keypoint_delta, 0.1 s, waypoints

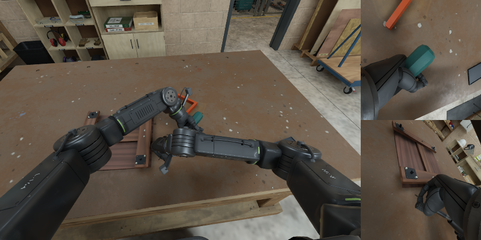R -71 548 290, 1 100 -1, -76 1 65, 0, tips 15 34 90, 16 44 91, 5 37 56, -8 35 50, -18 34 45. L 82 518 382, 76 32 -57, 6 -90 -43, 0, tips 12 -38 96, 18 -22 94, 6 -33 65, -8 -32 64, -19 -31 62. Base. Camera 586, 0 76 65, 100 0 0

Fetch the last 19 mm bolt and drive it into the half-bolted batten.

R506503501499500498499500498t500501499i501497498m500500499r500500499l501500500 L500499499500502501499502501t511482492i504518483m500499494r500498491l501498488 B500501500
